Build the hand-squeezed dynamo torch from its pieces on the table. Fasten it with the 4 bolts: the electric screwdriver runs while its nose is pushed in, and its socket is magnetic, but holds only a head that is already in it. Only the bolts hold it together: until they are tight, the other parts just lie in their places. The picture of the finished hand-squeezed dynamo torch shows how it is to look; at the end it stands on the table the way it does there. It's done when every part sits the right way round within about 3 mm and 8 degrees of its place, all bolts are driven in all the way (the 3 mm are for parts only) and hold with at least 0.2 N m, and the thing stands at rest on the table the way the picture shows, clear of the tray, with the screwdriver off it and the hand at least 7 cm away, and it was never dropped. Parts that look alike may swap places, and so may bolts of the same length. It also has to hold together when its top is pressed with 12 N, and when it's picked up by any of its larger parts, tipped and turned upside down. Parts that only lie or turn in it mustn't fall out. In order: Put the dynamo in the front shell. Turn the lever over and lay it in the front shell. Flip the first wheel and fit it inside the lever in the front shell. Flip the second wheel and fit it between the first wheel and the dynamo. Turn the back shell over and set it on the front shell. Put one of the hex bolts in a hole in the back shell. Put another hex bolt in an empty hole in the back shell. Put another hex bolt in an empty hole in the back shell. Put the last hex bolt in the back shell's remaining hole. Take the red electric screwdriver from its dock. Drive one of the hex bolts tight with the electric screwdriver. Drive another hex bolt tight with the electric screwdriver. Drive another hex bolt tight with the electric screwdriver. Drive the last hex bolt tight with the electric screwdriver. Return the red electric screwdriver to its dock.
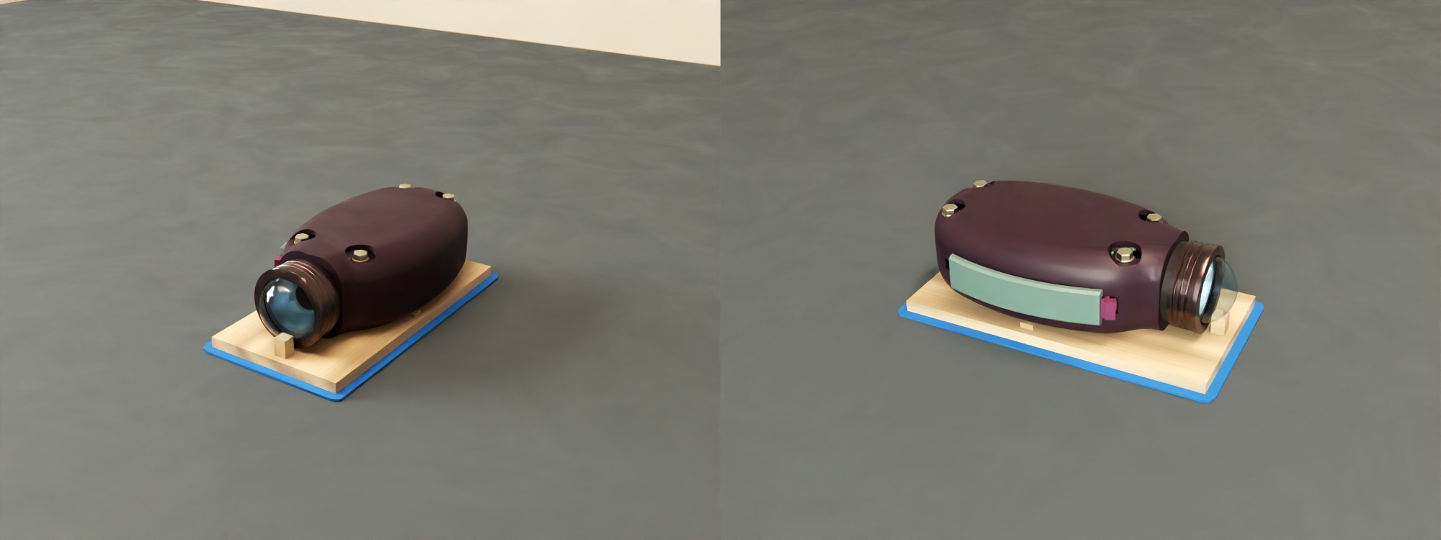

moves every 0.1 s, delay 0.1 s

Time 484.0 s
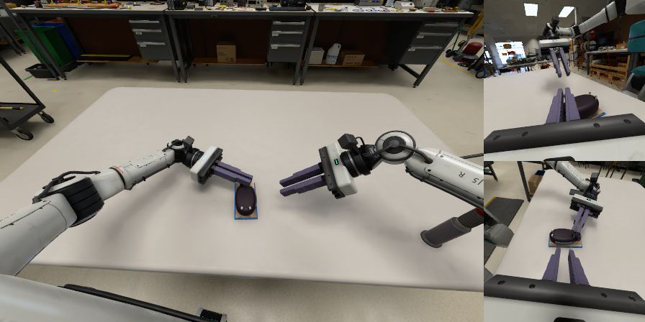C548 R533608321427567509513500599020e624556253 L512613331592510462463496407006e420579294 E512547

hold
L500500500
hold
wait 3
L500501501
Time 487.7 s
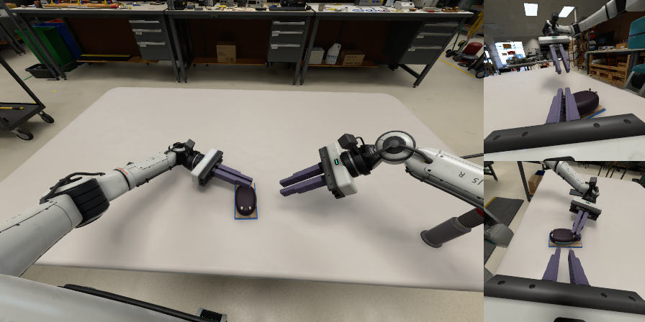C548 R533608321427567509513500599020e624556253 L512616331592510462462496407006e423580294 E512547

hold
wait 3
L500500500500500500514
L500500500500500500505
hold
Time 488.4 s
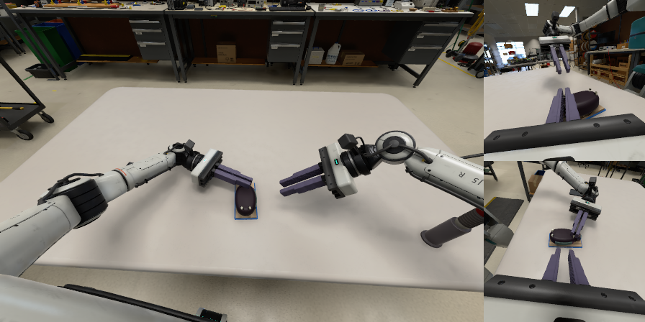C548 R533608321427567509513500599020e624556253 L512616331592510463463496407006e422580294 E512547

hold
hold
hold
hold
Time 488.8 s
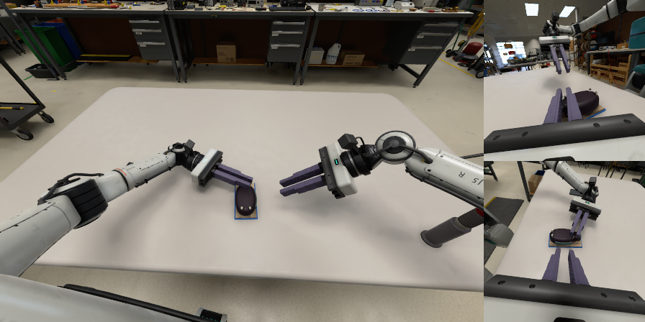C548 R533608321427567509513500599020e624556253 L512616331592510463463496407011e422580294 E512547

hold
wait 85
L499498501
L496496502
L493493503
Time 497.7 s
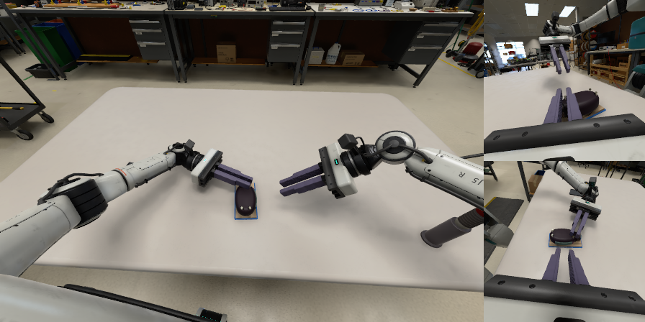C548 R533608321427567509513500599020e624556253 L512616331592510463463496407011e421580294 E512547

L488490504501500503511
L480487505502500507500e477482502
L472486507503500510500
L464486509504500514500
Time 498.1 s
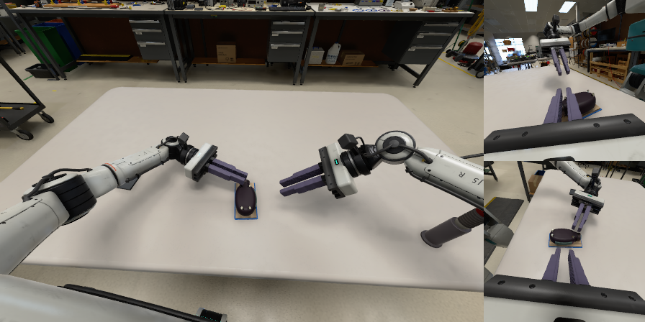C548 R533609321427567509513500599020e624556253 L505611333591518463464495407011e412573294 E512547

L460488510505500517500
L459491510505500517500
L457493511505499518500
L454496512505499519500
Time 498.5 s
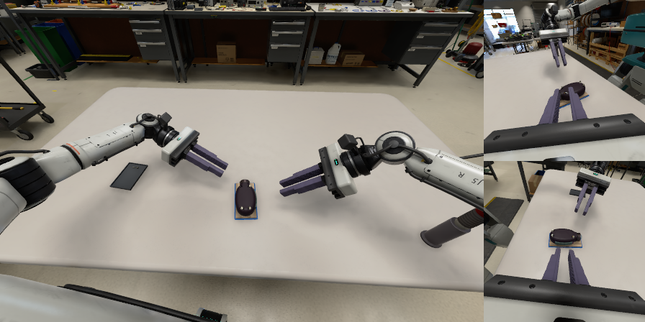C548 R533609321427567509513500599020e624556253 L487607338584543466466493406022e401561293 E512547

L452498513506499520500
L450500513506499521500
L449502513506499521500
L451504513506499520500
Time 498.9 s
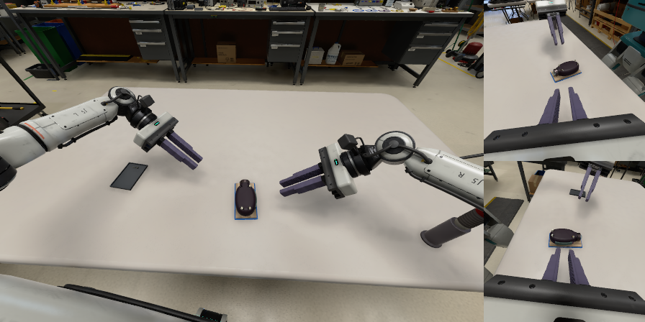C548 R533609321427567509513500599020e624556253 L465606343567569473470492405022e394551292 E512547

L451506513507499520500
L449507513507498520500
L448508513507498520500e493485496
L451509513507499519500
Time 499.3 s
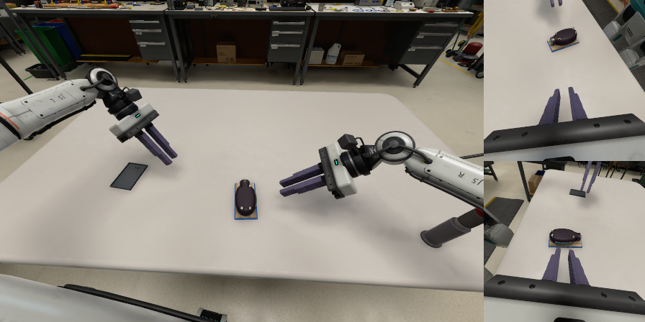C548 R533609321427567509513500599020e623556253 L443609349544588483475494403022e391545290 E512547

L453511513507498519500
L453515513507498519500
L455517513506498518500
L460519511506498516500
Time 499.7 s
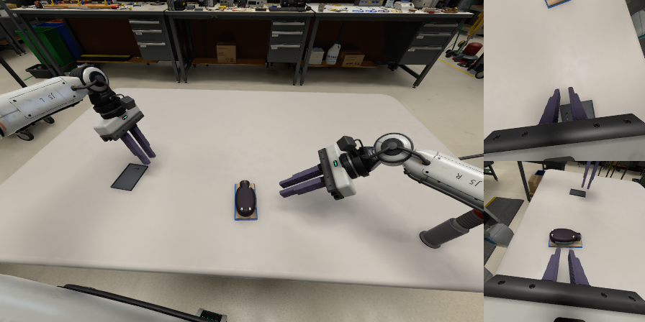C548 R533610321427567509513500599020e623556253 L422616355517598494479497402022e389544288 E512547

L470520508505499512500
L481518505503499508500
L490515503502500505500
L496510501501500502500
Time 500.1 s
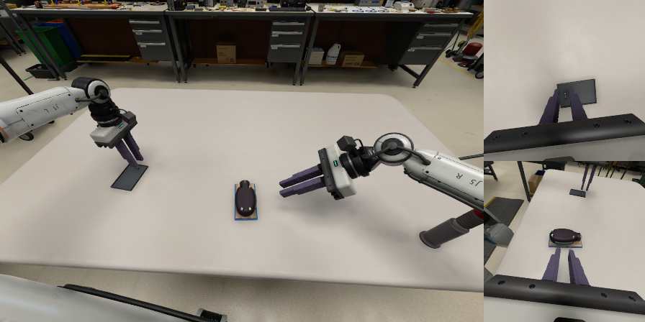C548 R533610321427567509513500599020e623556253 L410625358501600499481500402022e389546288 E512547

L500505500
L501502500
hold
hold
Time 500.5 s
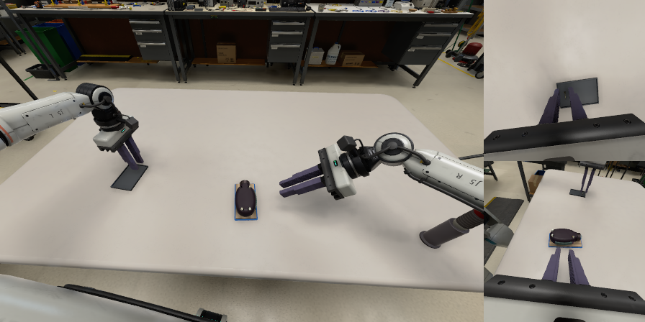C548 R533610321427567509513500599020e623556253 L410627358500600500481500402022e389546288 E512547

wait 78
L500500500500500500488
hold
hold
hold
L500503500
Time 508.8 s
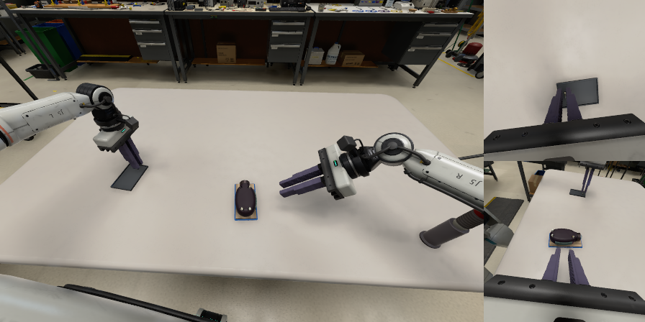C548 R533610321427567509513500599020e623556253 L410627358500600500481500402010e389546288 E512547

L499507500500501500500
L499510500
L500510500500501500500
L500509500
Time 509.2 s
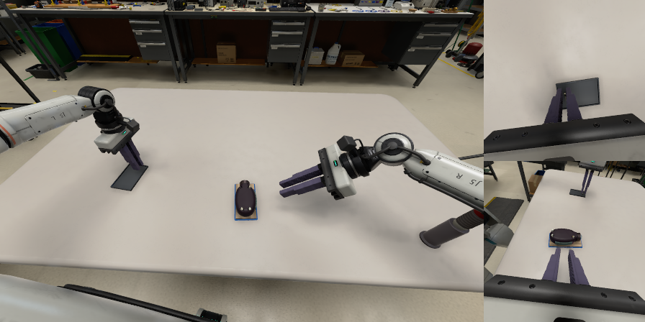C548 R533610321427567509513500599020e623556253 L409630358500600500480500402010e390547288 E512547

L500506500
L500503500
hold
L500501500
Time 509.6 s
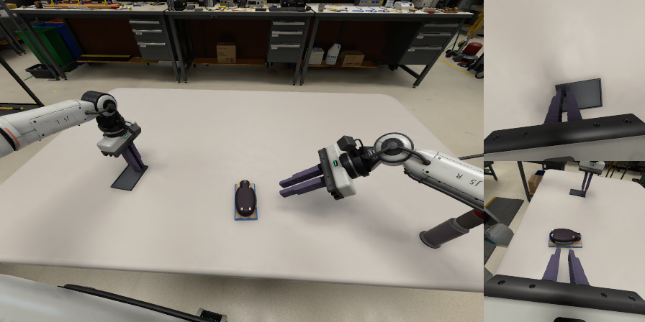C548 R533610321427567509513500599020e623556253 L409632358500600500480500402010e390548288 E512547

hold
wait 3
L500500500500500500490
hold
hold
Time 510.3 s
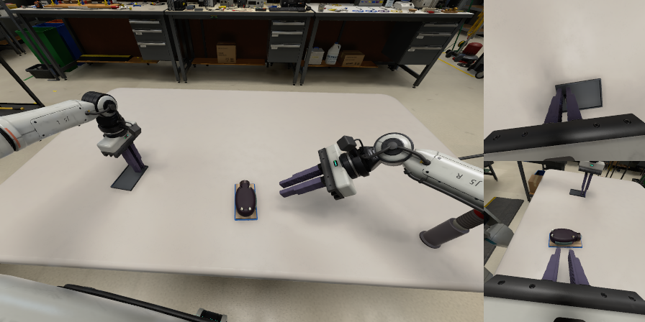C548 R533610321427567509513500599020e623556253 L409632358500600500480500402010e390548288 E512547

hold
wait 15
L500497500
L501494500
L506489498499501497500
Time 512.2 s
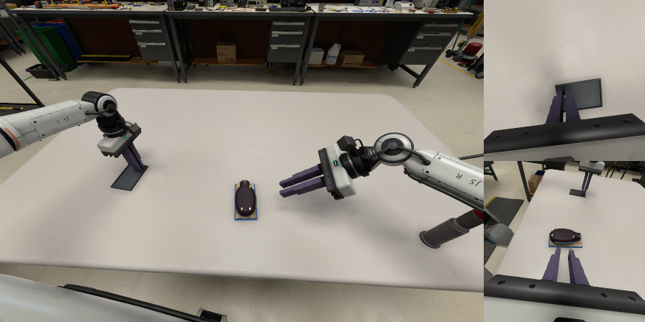C548 R533610321427567509513500599020e623556253 L409632358500600500480500402006e390548288 E512547

L513484496498501495500
L522479494497501491500
L531477491495501488500
L539477489494502485500
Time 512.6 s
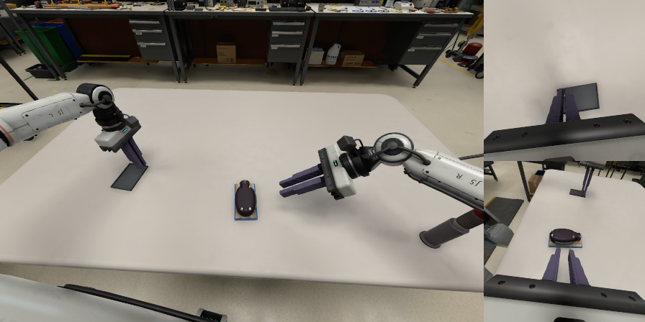C548 R533610321427567509513500599020e623556253 L417624356510599497478499402006e389546288 E512547

L544478487493503482500
L546480487493502481500
L547482486493502480500
L549485486493503480500
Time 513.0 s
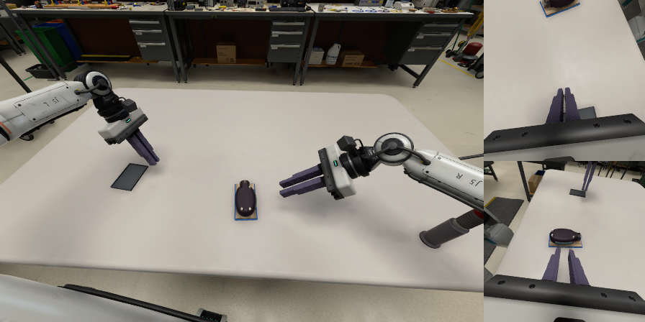C548 R533610321427567509513500599020e623556253 L436614351536592486474496403006e390547289 E512547

L550486486493502479500
L551488485492502479500
L551490485493502478500
L550492485494502478500e507515502
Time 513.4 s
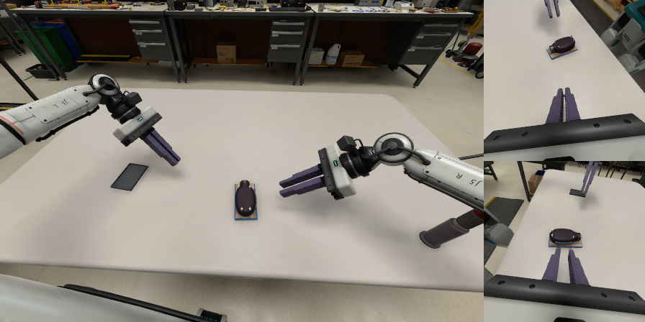C548 R533610321427567509513500599020e623556253 L459608344562574475469494405006e394553291 E512547

L550493485494502478500
L548495486493501479500
L547498487494501479500
L546502487495501479500
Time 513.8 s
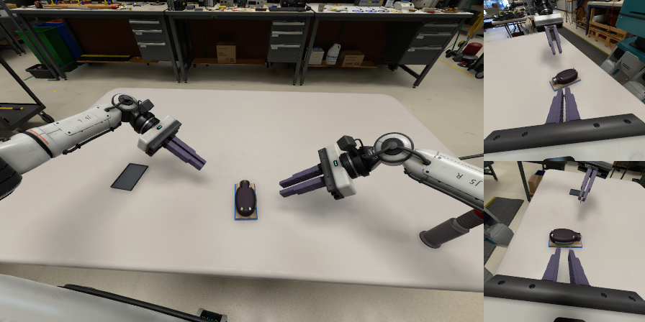C548 R533610321427567509513500599020e623556253 L481605337581548467465496407006e399562292 E512547

L544505488494500480500
L539508489495500482500
L533512491496500485500
L524514494497500489500
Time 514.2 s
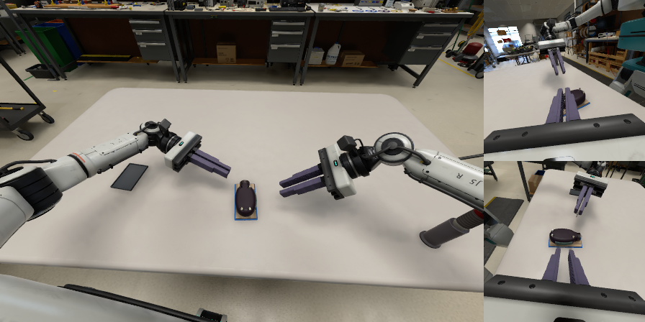C548 R533610321427568509513500599020e623556253 L499607332591519464463499407006e410575292 E512547

L515515496498500493500
L508512498
L503509499
hold
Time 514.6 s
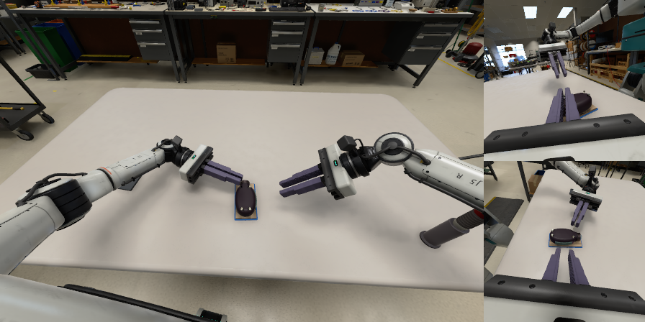C548 R533610321427568509513500599020e623556253 L505612331592510463463500407006e416579292 E512547

L499502500500500500500
hold
L500500500
hold
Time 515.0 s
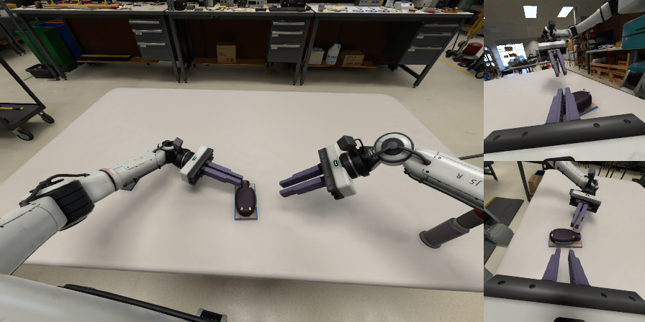C548 R533610321427567509513500599020e623556253 L505613331592510463463500407006e416579292 E512547

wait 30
L500502499
L500503499501500499500
L500503500
L500502501
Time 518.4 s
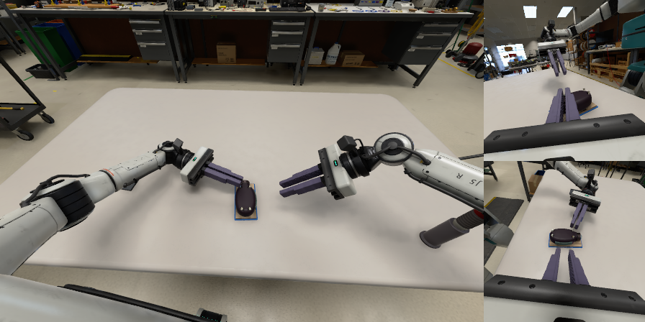C548 R533610321427567509513500599020e623556253 L505614331593510463463501407006e417580292 E512547

hold
hold
hold
L501500499
L500500500
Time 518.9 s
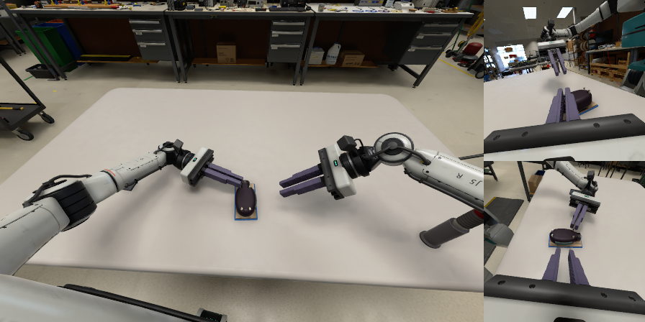C548 R533610321427567509513500599020e623556253 L505615331593510463463501407006e417580292 E512547

hold
L500500500
hold
L500501500
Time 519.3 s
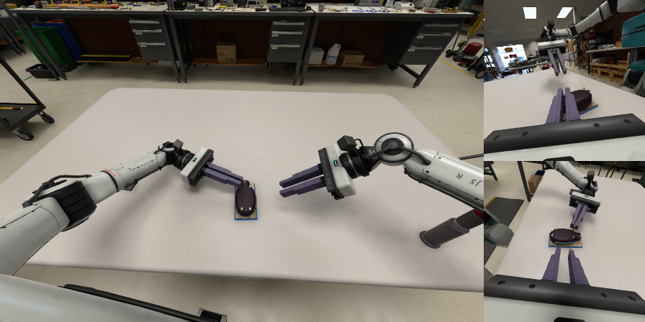C548 R533610321427567509513500599020e623556253 L505615331593510463463501407006e417580292 E512547

hold
hold
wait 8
L500500499
hold
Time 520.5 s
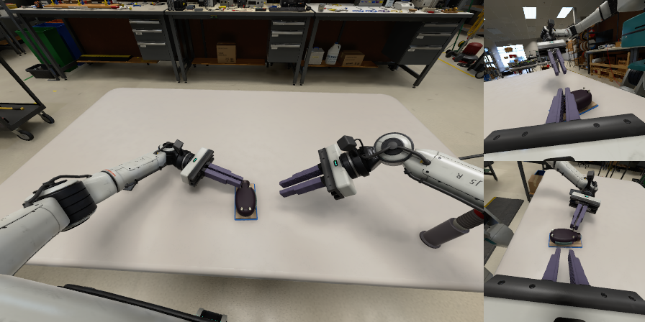C548 R533610321427567509513500599020e623556253 L505615331593510463463501407006e417580292 E512547

L500501500
hold
L500502500
hold
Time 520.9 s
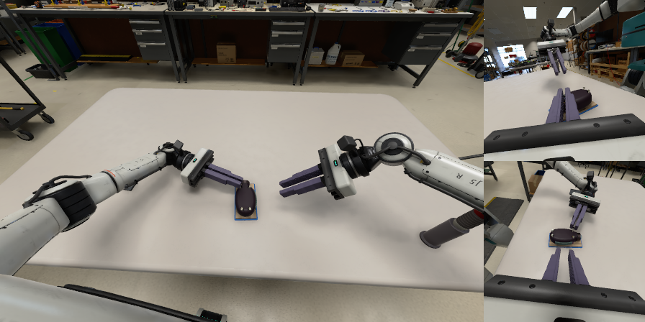C548 R533610321427567509513500599020e623556253 L505615331593510463463501407006e417580292 E512547

hold
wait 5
L500501500
L500503500
L500504500
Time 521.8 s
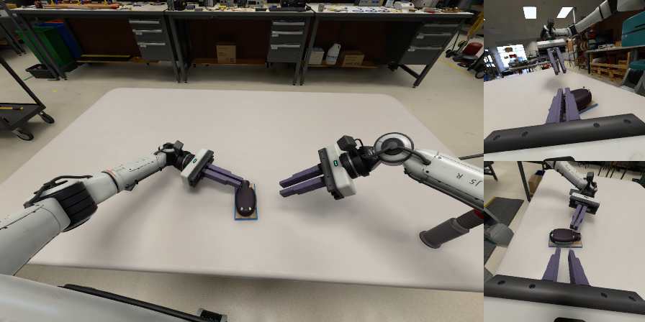C548 R533610321427567509513500599020e623556253 L505616331593510463463501407006e418580292 E512547

L500504500
L500503500
L500503500
hold
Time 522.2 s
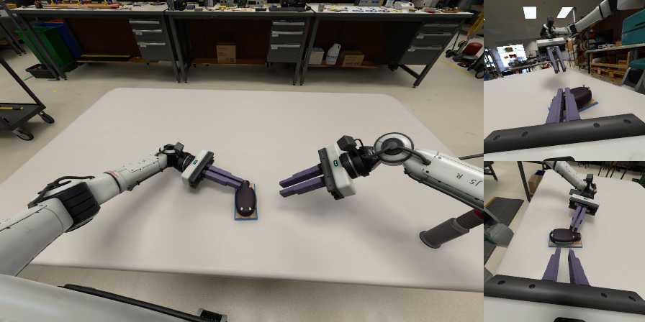C548 R533610321427567509513500599020e623556253 L505618331593510463463501407006e419581292 E512547

hold
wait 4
L500500500500500500514
L500500500500500500505
hold
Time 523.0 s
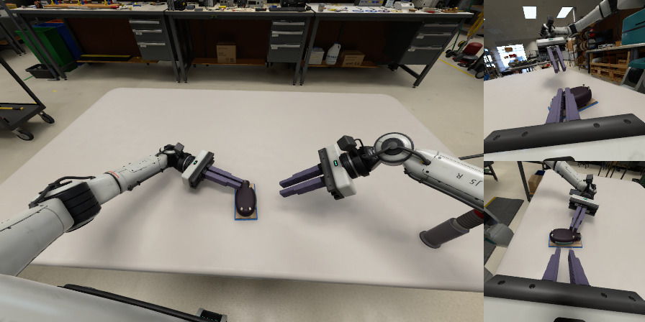C548 R533610321427567509513500599020e623556253 L505618331593510463463501407006e419581292 E512547

hold
hold
hold
hold
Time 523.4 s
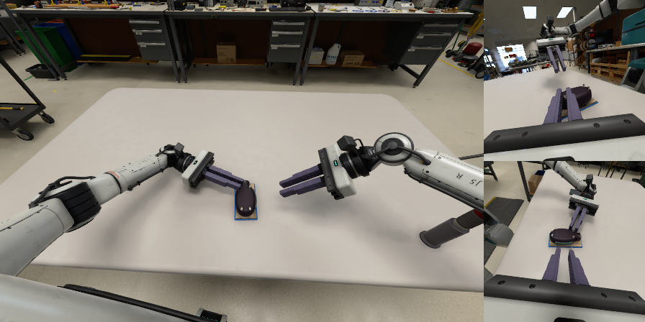C548 R533610321427567509513500599020e623556253 L505618331593510463463501407011e419581292 E512547

hold
hold
hold
hold
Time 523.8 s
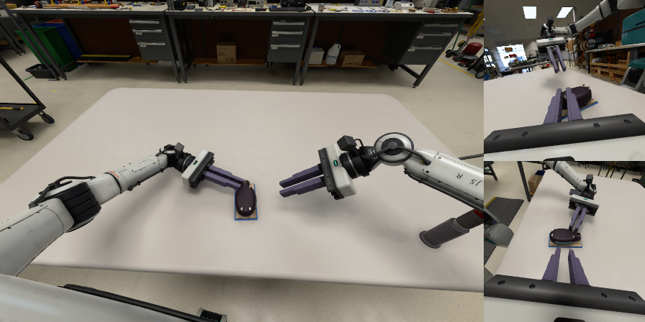C548 R533610321427567509513500599020e623556253 L505618331593510463463501407011e419581292 E512547

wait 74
R500500500500500500536
R503499499500500499500 L499498501
R508497498499500498500 L497495502
R518494495498501496500 L495491502500500501500
R528490492498502494500 L495488501500500502489
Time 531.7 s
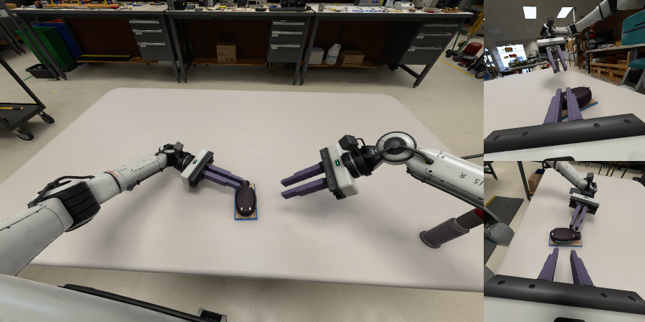C548 R536609320428569509513501599052e625554251 L504616331593510463463501407011e417580292 E512547

R537487490497502492500 L500487495502498504500e476489495
R541486489497502491500 L506489487503497508500
R543486488497502490500 L511495481503496510500
R545485487496502490500 L513502479503495511500
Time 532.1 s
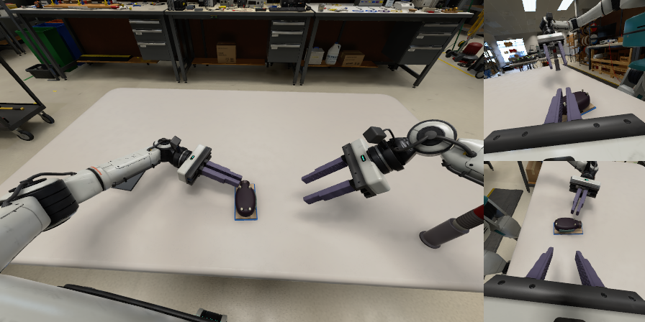C548 R552603316438578509517503599056e631547244 L505612328592520467466501406000e405575289 E512547

R545484488496503490500 L510508483503496508500
R542485489497503490500 L506513490502498504500
R541485490497502490500 L503513496500499502500
R542485489496502490500 L501509499
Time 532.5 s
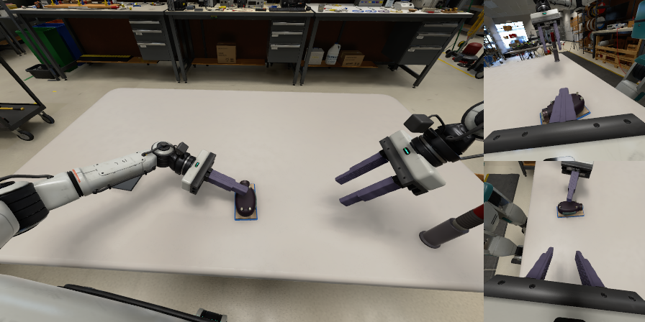C548 R571596311451587507522504598056e635541237 L509616321591530472471501404000e401574286 E512547

R545484488496503489500 L500505500
R547483488497503489500e505486487
R545483488497503490500
R543484489497503490500
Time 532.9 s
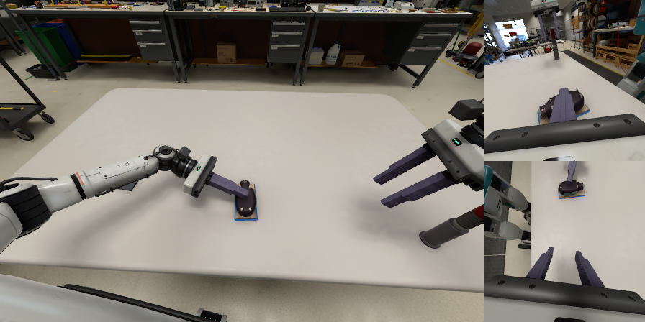C548 R592589305465594505527505596056e637536231 L509618321591530472471500404000e402575286 E512547

R542485489498503490500
R542485490498503490500
R544485489498503489500
R545484489498503489500
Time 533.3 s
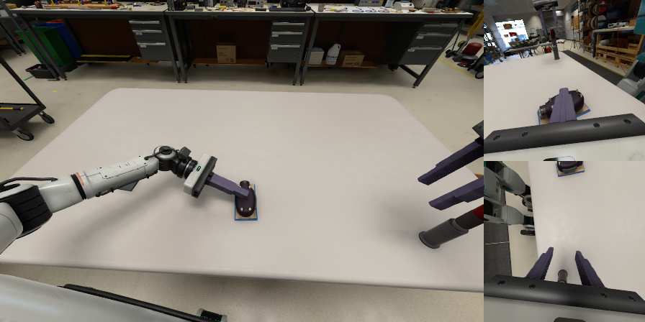C548 R610583301480598503532504595056e638533226 L509618321591530472471500404000e402575286 E512547

R544484489498503489500
R540485489498503490500
R534488491498503492500
R527493493499502493500
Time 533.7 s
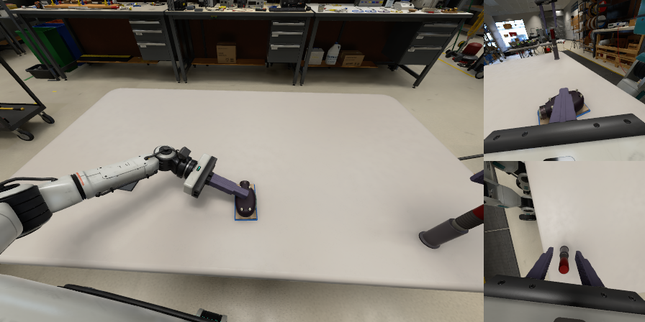C548 R629576296495600501537501593056e639531224 L509618321591530472471500404000e402575286 E512547

R517497496499501495500
R509500498
hold
hold
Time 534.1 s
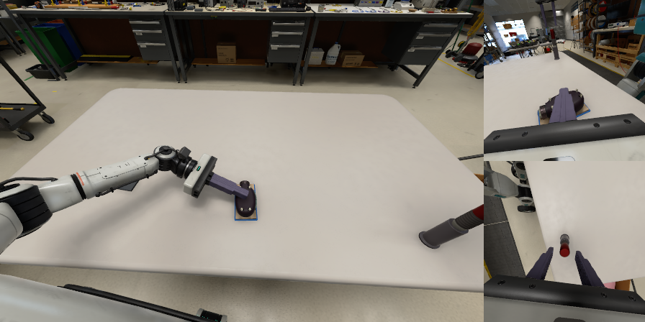C548 R636575294500600500539500592056e639531223 L509618321591530472471500404000e402575286 E512547

hold
hold
R500501500
hold
hold
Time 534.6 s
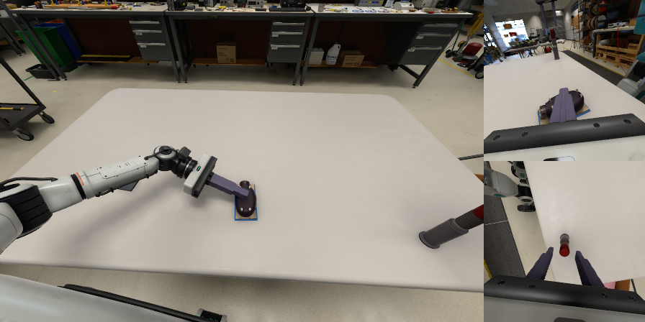C548 R636575294500600500539500592056e639531223 L509618321591530472471500404000e402575286 E512547

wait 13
E490500
E470500
E453500
E453500
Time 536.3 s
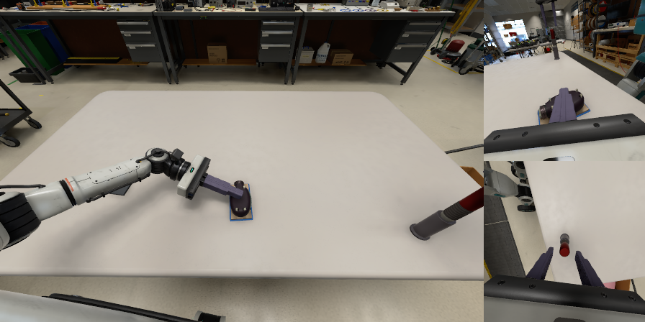C548 R628575307500600500529500596056e639531236 L500618321593530482481500402000e396575275 E506547

E469500
hold
hold
hold
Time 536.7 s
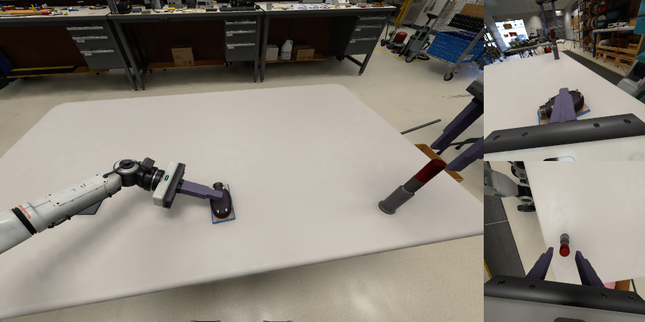C548 R619575320500600500519500598056e637531251 L490618320595530492491500400000e392575263 E500547

hold
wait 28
R500504500500500500486 L500501500
R500512500 L500502500
R501522500 L500503500
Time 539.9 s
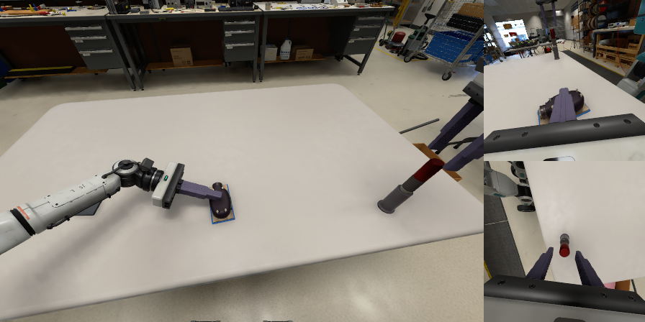C548 R619577320500600500519500598056e637532250 L490618320595530492491500400000e392575263 E500547

R501529500 L500503500
R501534500 L500504500501500500500
R502536500 L500503500
R502532500e502503495 L500503500500499501500
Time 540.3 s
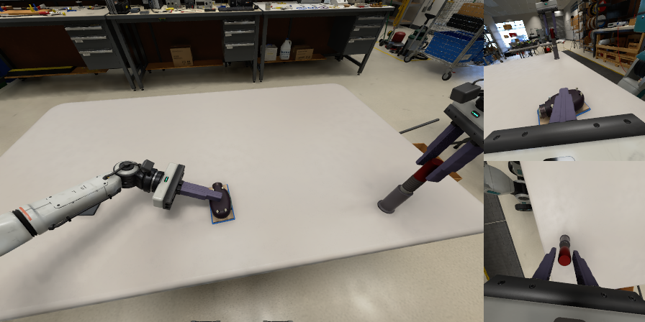C548 R620592320500600500519500598042e638535248 L490619320595530492491501400000e392576263 E500547

R501523500
R500514500
R500508500
hold
